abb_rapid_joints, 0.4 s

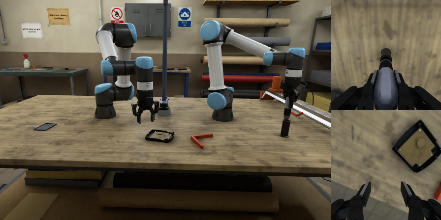R joints 23 18 99 117 90 -6, 543 -66 908, -1 1 -100, -50 87 1, 60. L joints -62 -10 122 113 90 28, 361 709 954, 0 1 -100, 100 0 0, 31. Camera 1589 66 1260, -96 -3 -28, -4 100 1
T_ROB_R: MoveAbsJ [23.3,18.4,98.5,116.8,90.1,-6.4], vmax, fine, tool0;
T_ROB_R: g_MoveTo 60.2;
T_ROB_L: MoveAbsJ [-62.4,-9.6,122.1,113.4,90.2,27.7], vmax, fine, tool0;
T_ROB_L: g_MoveTo 31.4;

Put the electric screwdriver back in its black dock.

T_ROB_R: MoveAbsJ [23.3,18.5,98.5,116.7,90.1,-6.4], vmax, fine, tool0;
T_ROB_L: MoveAbsJ [-62.5,-9.1,122.8,114.6,90.2,27.6], vmax, fine, tool0;
T_ROB_L: g_MoveTo 21.8;
